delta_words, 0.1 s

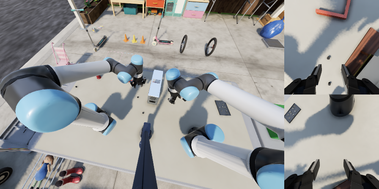R 268 663 325, 36 93 -10, -74 21 -64, 60. L -33 691 473, -1 100 -1, 96 1 28, 50. Camera 846, 0 87 49, 100 0 0

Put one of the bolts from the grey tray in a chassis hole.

R right 55 down 3 away 11 tipaway 4 cw 7 tipleft 4 L left 5 down 35 near 25 ccw 2
